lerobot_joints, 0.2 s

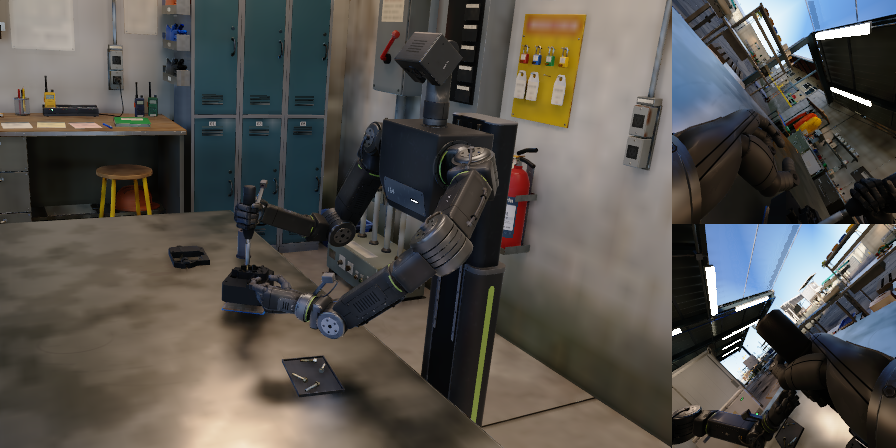R joints 10 19 -3 103 107 -59 15, 482 -91 253, -25 96 7, 96 24 16, 0, tips 31 53 87, 16 29 61, 4 27 61, -7 23 58, -18 23 58. L joints 70 44 -121 90 -98 -53 -91, 534 86 157, 7 -98 20, -100 -7 2, 8, tips 14 -24 90, 15 -55 92, 5 -36 62, -8 -34 55, -18 -33 50. Torso joints 713. Base. Camera 1020 1390 699, -43 -86 -28, -90 43 6
{"right_j1.pos": 10.5, "right_j2.pos": 18.7, "right_j3.pos": -2.9, "right_j4.pos": 102.9, "right_j5.pos": 107.3, "right_j6.pos": -59.3, "right_j7.pos": 14.8, "right_grip.pos": 0, "right_thumb_x.pos": 30.9, "right_thumb_y.pos": 53.5, "right_thumb_z.pos": 86.7, "right_index_x.pos": 16.3, "right_index_y.pos": 28.8, "right_index_z.pos": 61.3, "right_middle_x.pos": 4.5, "right_middle_y.pos": 27.4, "right_middle_z.pos": 61.2, "right_ring_x.pos": -7.1, "right_ring_y.pos": 23.5, "right_ring_z.pos": 58.4, "right_little_x.pos": -17.6, "right_little_y.pos": 23.0, "right_little_z.pos": 57.8, "left_j1.pos": 70.4, "left_j2.pos": 44.4, "left_j3.pos": -120.7, "left_j4.pos": 90.1, "left_j5.pos": -98.1, "left_j6.pos": -52.5, "left_j7.pos": -90.8, "left_grip.pos": 10, "left_thumb_x.pos": 14.3, "left_thumb_y.pos": -24.3, "left_thumb_z.pos": 90.1, "left_index_x.pos": 14.5, "left_index_y.pos": -54.6, "left_index_z.pos": 91.8, "left_middle_x.pos": 5.0, "left_middle_y.pos": -36.0, "left_middle_z.pos": 61.7, "left_ring_x.pos": -8.0, "left_ring_y.pos": -34.2, "left_ring_z.pos": 55.4, "left_little_x.pos": -17.8, "left_little_y.pos": -33.0, "left_little_z.pos": 50.0, "t1.pos": 713.0, "forward.pos": 0.0, "left.pos": 0.0, "turn_left.pos": 0.0}

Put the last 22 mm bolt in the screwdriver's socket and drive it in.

{"right_j1.pos": 10.7, "right_j2.pos": 19.0, "right_j3.pos": -3.2, "right_j4.pos": 102.8, "right_j5.pos": 106.9, "right_j6.pos": -59.1, "right_j7.pos": 15.2, "right_grip.pos": 0, "right_thumb_x.pos": 28.2, "right_thumb_y.pos": 62.9, "right_thumb_z.pos": 80.1, "right_index_x.pos": 18.2, "right_index_y.pos": 37.8, "right_index_z.pos": 42.3, "right_middle_x.pos": 4.6, "right_middle_y.pos": 38.3, "right_middle_z.pos": 47.1, "right_ring_x.pos": -9.1, "right_ring_y.pos": 36.5, "right_ring_z.pos": 41.5, "right_little_x.pos": -18.6, "right_little_y.pos": 33.9, "right_little_z.pos": 37.7, "left_j1.pos": 70.3, "left_j2.pos": 44.4, "left_j3.pos": -120.7, "left_j4.pos": 90.1, "left_j5.pos": -98.0, "left_j6.pos": -52.6, "left_j7.pos": -90.8, "left_grip.pos": 10, "left_thumb_x.pos": 14.3, "left_thumb_y.pos": -24.2, "left_thumb_z.pos": 90.2, "left_index_x.pos": 14.7, "left_index_y.pos": -54.6, "left_index_z.pos": 91.8, "left_middle_x.pos": 5.0, "left_middle_y.pos": -36.4, "left_middle_z.pos": 61.3, "left_ring_x.pos": -8.0, "left_ring_y.pos": -34.2, "left_ring_z.pos": 55.4, "left_little_x.pos": -17.5, "left_little_y.pos": -33.1, "left_little_z.pos": 49.7, "t1.pos": 713.1, "forward.pos": 0.0, "left.pos": 0.0, "turn_left.pos": 0.0}
